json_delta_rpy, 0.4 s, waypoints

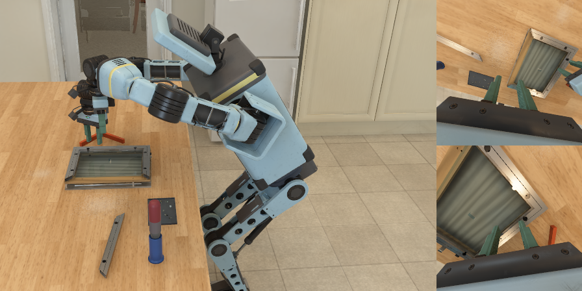R 576 -114 101, -1 0 -100, 79 -61 -1, 40. L 540 121 271, 0 1 -100, 0 -100 -1, 34. Base. Camera 537 1675 1043, -22 -85 -48, -97 23 4

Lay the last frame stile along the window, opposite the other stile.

{"right": {"position": {"x": -0.2, "y": 0.5, "z": 0.2}, "rotation": {"roll": 0.0, "pitch": -0.1, "yaw": 0.0}}, "left": {"position": {"x": -0.2, "y": 0.7, "z": 0.0}, "rotation": {"roll": 0.0, "pitch": -0.1, "yaw": 0.0}}, "base": {"forward": 2.4, "left": 61.7, "turn_left": 5.4}}
